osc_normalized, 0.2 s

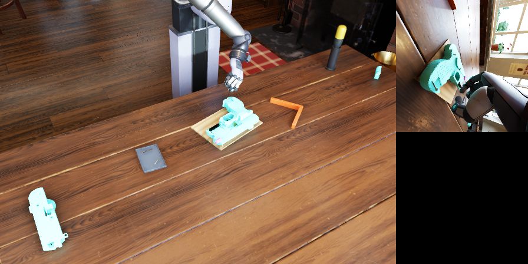R 490 -208 96, -12 -59 -80, 98 -19 -1, 3, tips 15 28 91, 15 51 92, 5 37 62, -8 34 56. Base. Camera 1406 -883 884, -64 38 -67, 51 86 1

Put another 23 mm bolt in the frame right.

[-0.006, -0.040, -0.018, 0.220, -0.034, 0.030, 0.92, 0.000, 0.000, 0.000, 0.000, 0.000, 0.000, 0.000, 0.000, 0.000, 0.000, 0.000, 0.000, 0.000, 0.000, 0.000]
